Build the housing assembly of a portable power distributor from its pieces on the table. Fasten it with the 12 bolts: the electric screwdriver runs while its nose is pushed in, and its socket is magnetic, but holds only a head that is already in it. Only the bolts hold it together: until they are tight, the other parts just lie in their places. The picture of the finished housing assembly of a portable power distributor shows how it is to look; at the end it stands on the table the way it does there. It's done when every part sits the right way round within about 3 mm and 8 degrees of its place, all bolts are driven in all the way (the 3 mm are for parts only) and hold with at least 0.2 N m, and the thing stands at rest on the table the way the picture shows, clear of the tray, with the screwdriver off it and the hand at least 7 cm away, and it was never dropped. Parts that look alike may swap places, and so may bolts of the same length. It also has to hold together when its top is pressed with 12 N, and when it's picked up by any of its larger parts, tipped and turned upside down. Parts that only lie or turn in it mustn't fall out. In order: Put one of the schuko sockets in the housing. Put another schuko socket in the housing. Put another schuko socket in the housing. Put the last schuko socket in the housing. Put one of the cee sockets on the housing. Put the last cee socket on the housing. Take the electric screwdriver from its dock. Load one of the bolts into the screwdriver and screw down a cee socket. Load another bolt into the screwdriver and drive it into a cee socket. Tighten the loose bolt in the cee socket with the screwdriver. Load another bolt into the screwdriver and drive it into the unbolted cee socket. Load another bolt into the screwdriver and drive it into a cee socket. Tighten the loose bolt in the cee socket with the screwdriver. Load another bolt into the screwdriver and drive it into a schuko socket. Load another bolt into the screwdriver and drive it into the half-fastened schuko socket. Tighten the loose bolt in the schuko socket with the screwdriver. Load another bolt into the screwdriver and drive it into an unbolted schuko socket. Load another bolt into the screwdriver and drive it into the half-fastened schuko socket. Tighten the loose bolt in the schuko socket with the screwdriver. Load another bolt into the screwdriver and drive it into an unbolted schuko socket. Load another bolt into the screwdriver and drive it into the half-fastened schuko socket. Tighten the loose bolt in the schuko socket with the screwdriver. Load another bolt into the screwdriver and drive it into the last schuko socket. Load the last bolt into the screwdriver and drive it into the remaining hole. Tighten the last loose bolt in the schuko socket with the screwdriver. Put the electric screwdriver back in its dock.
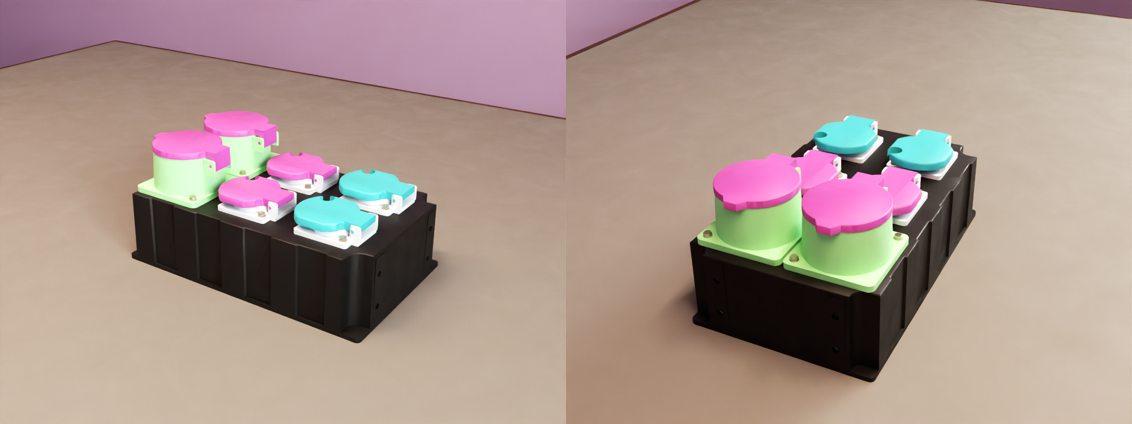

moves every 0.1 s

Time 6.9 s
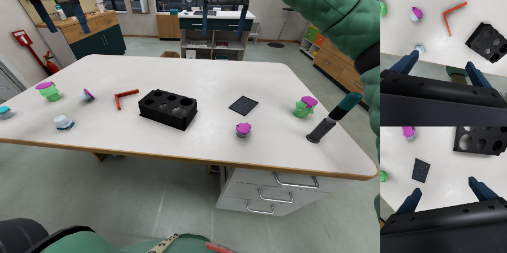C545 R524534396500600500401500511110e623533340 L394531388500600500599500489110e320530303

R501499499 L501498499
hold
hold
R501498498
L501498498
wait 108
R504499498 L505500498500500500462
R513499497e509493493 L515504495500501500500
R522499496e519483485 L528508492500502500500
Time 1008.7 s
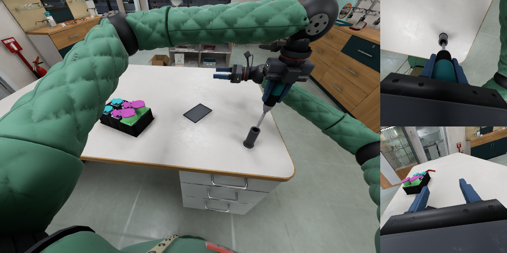C546 R527582424405509529529501596071e651599307 L564572347499600500599501488036e441527370

L499498499
hold
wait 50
L499501499
L498513499
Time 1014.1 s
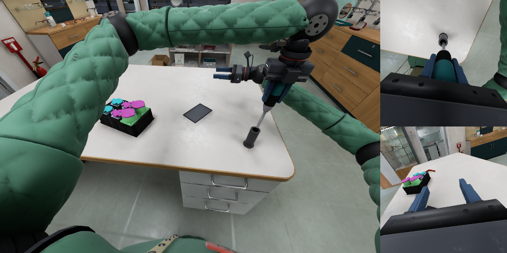C546 R527582424405509529529501596071e651599307 L564572347499600500599501488036e441528370

L497526499
L498536499
L498539499
L499535499e501522503
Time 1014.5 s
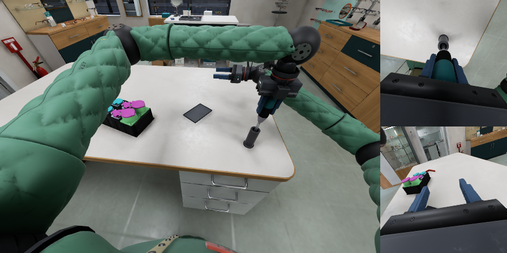C546 R527582424405509529529501596071e651599307 L564587347499600500599501488036e441536371

L499525499
L499515498
L498508498
L499502499
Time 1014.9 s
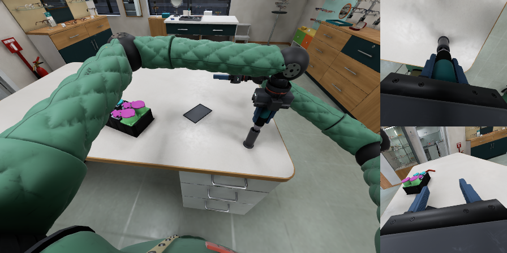C546 R527583424405509529529501596071e651600306 L563596347499600500599501488036e440541372

hold
L499497499
hold
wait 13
L499498499
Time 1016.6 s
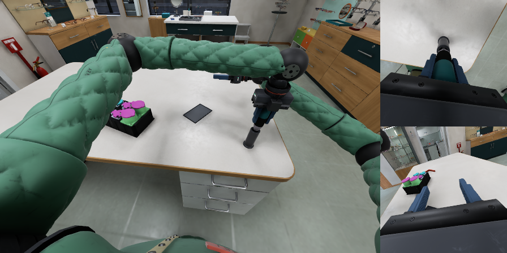C546 R527583424405509529529501596071e651600306 L563597347499600500599501488036e440541372

L499500499
L499502499
L499504499
L499503499
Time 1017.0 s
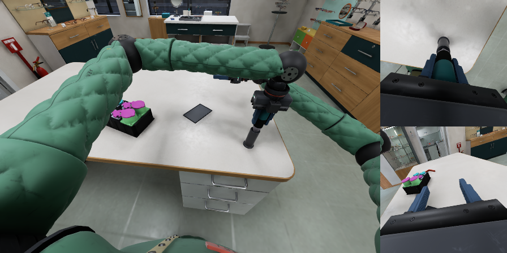C546 R527583424405509529529501596071e651600306 L563599347499600500599501488036e440542372

L499503499
L499503499
L499503499
L499497499
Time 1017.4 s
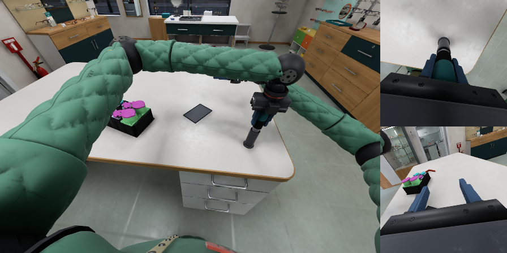C545 R527582424405509529529501596071e651600307 L563600347499600500599501488036e441543372

hold
hold
hold
hold
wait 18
